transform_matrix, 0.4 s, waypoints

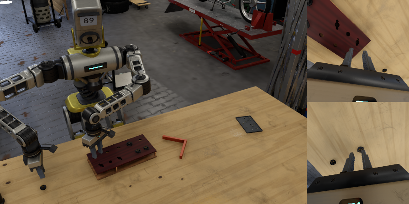R 404 -371 848, 0 8 -100, 98 -18 -1, 22. L 429 -128 879, 1 1 -100, 51 -86 0, 29. Base. Camera 1405 -361 1794, -74 39 -55, 47 88 0
right matrix: 0.177 0.984 0.003 0.404 0.981 -0.177 0.079 -0.371 0.078 -0.011 -0.997 0.848; gripper: 0.022
left matrix: 0.863 0.505 0.008 0.429 0.505 -0.863 0.009 -0.128 0.012 -0.004 -1.000 0.879; gripper: 0.029
base: 0.000 0.000 0.000

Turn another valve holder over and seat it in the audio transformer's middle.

right matrix: 0.200 0.980 -0.003 0.410 0.980 -0.200 -0.001 -0.384 -0.001 -0.003 -1.000 0.806
left matrix: 0.863 0.505 0.009 0.429 0.505 -0.863 0.010 -0.128 0.012 -0.004 -1.000 0.879
